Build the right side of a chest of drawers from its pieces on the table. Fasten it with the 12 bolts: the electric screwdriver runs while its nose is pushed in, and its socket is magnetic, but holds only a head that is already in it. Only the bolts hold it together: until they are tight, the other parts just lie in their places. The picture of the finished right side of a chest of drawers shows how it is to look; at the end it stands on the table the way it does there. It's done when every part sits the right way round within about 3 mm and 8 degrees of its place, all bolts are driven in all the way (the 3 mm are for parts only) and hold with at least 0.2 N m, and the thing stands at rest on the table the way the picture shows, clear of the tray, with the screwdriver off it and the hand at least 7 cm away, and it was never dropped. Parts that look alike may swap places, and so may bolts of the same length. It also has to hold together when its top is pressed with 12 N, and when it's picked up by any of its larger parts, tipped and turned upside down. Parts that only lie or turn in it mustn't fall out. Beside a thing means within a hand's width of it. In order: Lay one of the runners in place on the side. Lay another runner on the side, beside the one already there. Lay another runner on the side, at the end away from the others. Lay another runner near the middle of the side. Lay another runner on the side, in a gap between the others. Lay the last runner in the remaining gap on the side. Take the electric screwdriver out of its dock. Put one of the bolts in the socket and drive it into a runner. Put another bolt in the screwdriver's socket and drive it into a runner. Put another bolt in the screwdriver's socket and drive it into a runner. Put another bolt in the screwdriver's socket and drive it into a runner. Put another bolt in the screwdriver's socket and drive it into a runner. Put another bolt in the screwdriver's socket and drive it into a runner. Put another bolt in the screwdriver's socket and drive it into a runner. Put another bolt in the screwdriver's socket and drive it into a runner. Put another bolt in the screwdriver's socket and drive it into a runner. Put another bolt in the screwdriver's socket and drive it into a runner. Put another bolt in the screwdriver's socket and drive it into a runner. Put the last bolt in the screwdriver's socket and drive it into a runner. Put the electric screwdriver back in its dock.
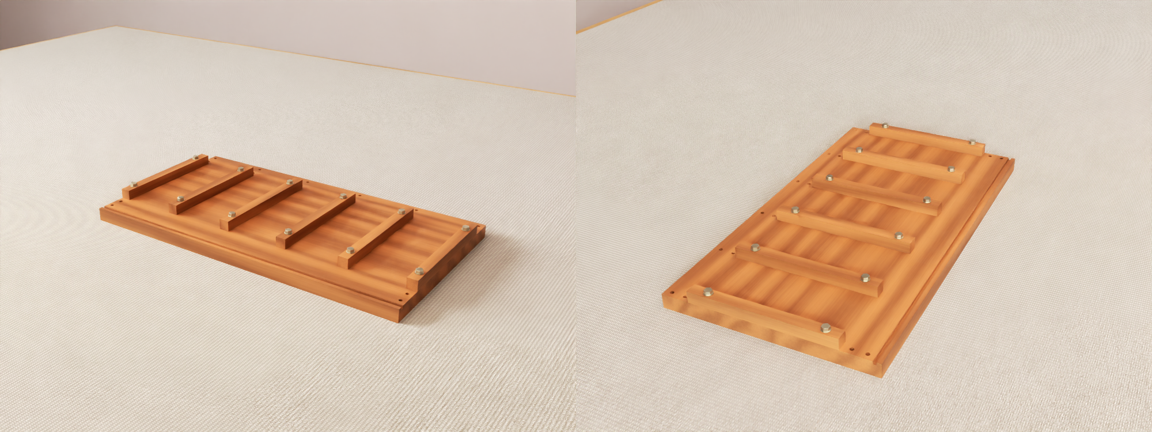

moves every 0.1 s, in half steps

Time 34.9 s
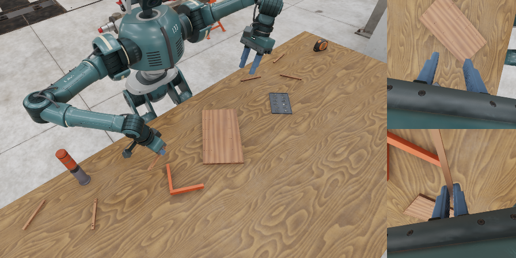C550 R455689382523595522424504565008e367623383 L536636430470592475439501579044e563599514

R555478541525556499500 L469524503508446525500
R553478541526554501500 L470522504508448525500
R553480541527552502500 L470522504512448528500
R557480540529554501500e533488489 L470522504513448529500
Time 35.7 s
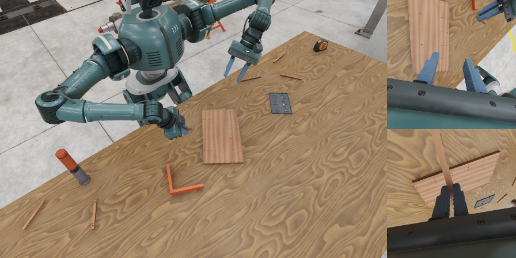C550 R480679400541584535493465593008e382619378 L522646431457582463410458512044e565602523

R556476543535550507500e540482492 L469524503518452534500
R555480541536548509500 L470524504518454534500
R555478537536548509500 L470524504520456532500
R553480538537546510500 L472524503520458532500
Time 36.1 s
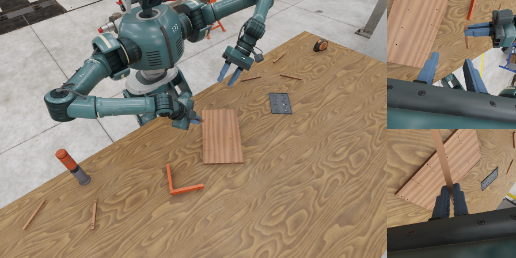C550 R492675409549577540527442577008e391616377 L515651431450576459425438476044e566604525

R553482538538544509500 L471524502519460531500
R551486537536540509500 L471526499516468526500
R546486533531536509500 L473528493511478519500
R535488523524526509500 L473532486506488510500e497496476
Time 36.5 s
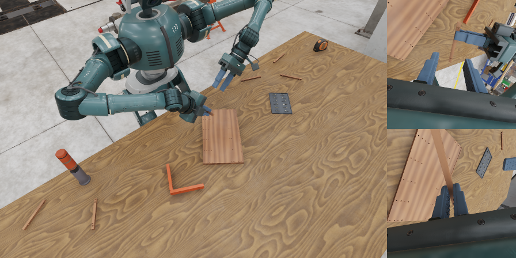C550 R501672416555571544549430552008e400614376 L509656431447572455443431456044e566605525

R523492514516516504500e520490502 L472534482502496503500
R510494505508508502500 L476534480
L480532482500500500500
R500500500 L486524488
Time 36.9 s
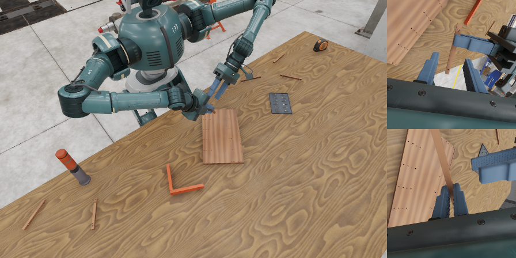C550 R504670418557569545554428543008e402612376 L504664426447572455445430454044e566605517

L489512493
L493504497
hold
hold
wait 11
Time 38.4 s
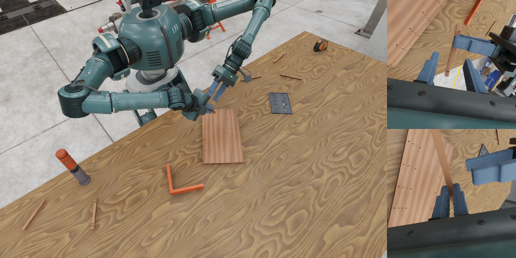C550 R504670418557569545554428543008e402612376 L503665426447572455445430454044e565605515

L500500500500500500480
L497502499
L495504499
L488508496
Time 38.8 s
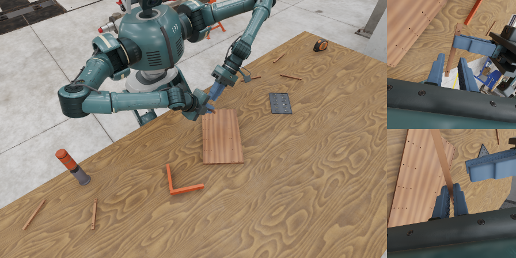C550 R504670418557569545554428543008e402612376 L502665425447572455445430454024e565604515

L483512492
L482516490
L482518490498500501500
L485516490
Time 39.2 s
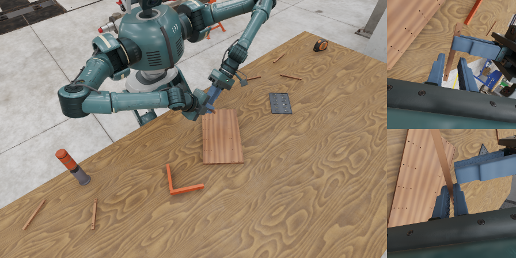C550 R504670418557569545554428543008e402612376 L498668423446571455445430454024e565604510

L488512491
L492508495
L496506498499500498500
hold
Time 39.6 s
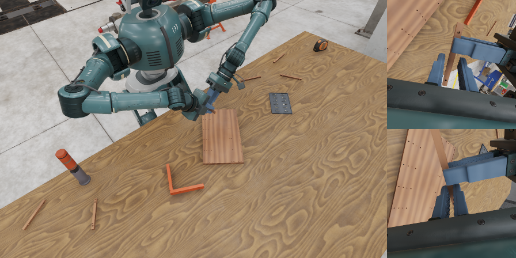C550 R504670418557569545554428543008e402612377 L496671422447571454445430455024e564604508

hold
L500500500500500500476
hold
hold
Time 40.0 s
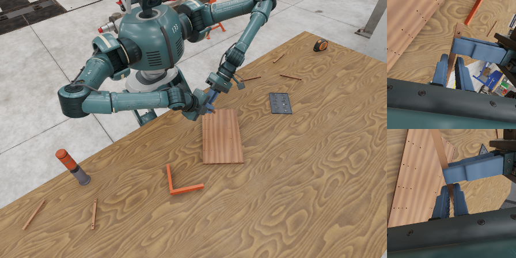C550 R504670418557569545554428543008e402612376 L496671422447571454445430455010e564604507

hold
L499498498
hold
hold
R501502502
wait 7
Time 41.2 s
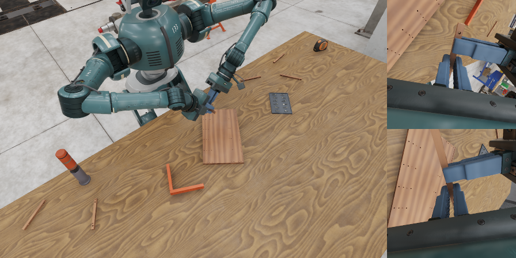C550 R504670418557569545554428543008e402612376 L496671422447571454445430454009e564604507

R501502502500500500522
hold
hold
hold
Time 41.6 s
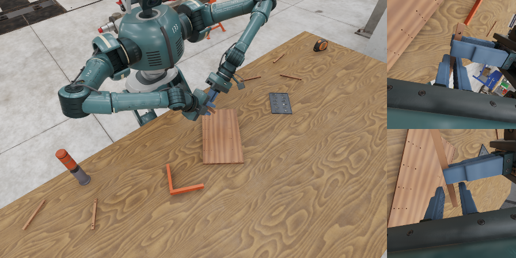C550 R504671418557569545554428543030e403613376 L496670422447571454445430455009e564604507

hold
R495494496
R490488492
R481476484
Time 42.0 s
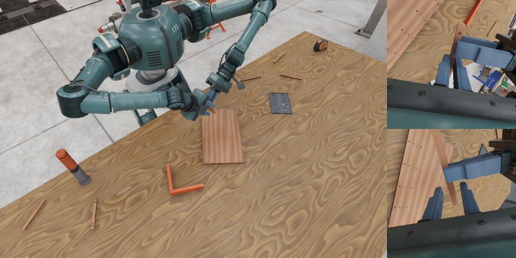C550 R503669417557569545554428543030e401612376 L496671422447571454445430455009e564604507

R468464475500500500520
R455464464499502503500
R442474458499504505500
R434490449497504511500 L504498502
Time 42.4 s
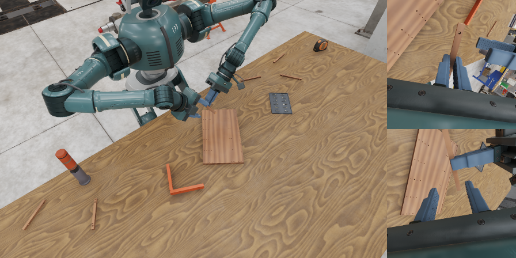C550 R494663410556570544556429542050e389612378 L496671422447571454445430455009e564604507

R429506438495506515500 L507494503
R426522435494506518500 L511490503504498500500
R420530434494508518500 L517492501509494499500
R417532436494508518500 L523504491517486494500
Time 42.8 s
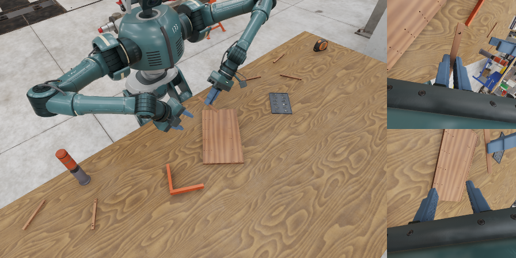C550 R478666396550578538566438542050e376614381 L499669423448573456446431451009e564603509

R415532437494508518500 L524518478527480491500
R417532436494508518500e454508521 L523532465533474489500
R419532437494510518500 L525544457537468487500
R419530437493510519500 L524550450538466486500
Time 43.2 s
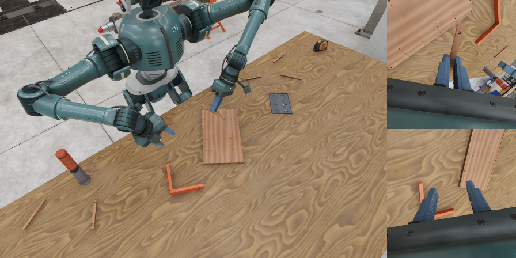C550 R460673382542585531576448539050e365617385 L504676416461586466453450427009e557596496

R419528437493510519500 L520548448537464484500
R425528438494510518500 L520548448534464482500
R428530439494510518500 L523544449531462479500e439506415
R426530440492508517500 L526544451529462478500e448528422
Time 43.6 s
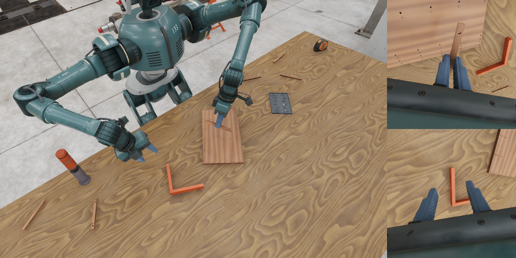C550 R443679368533591525585460535050e359620388 L509686405480596482471477407009e544595477

R421528440492510517500 L528544450529462478500e453546426
R422526437492510517500 L524544455524464478500e460558438
R423526432490510515500 L519546463518470480500e466564448
R424530436490510515500 L516544476512480486500e479558466
